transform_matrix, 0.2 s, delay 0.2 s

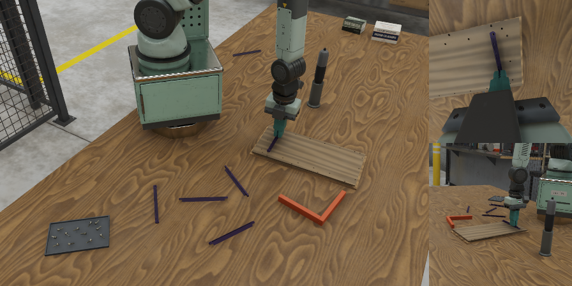R 180 289 40, 0 0 -100, -65 -76 0, 3. Camera 1068 -148 809, -74 19 -65, 24 97 1
matrix: 0.757 -0.653 -0.002 0.180 -0.653 -0.757 -0.002 0.289 -0.001 0.003 -1.000 0.040; gripper: 0.003

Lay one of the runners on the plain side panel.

matrix: 0.757 -0.654 -0.002 0.181 -0.654 -0.757 -0.001 0.288 -0.001 0.002 -1.000 0.032; gripper: 0.000
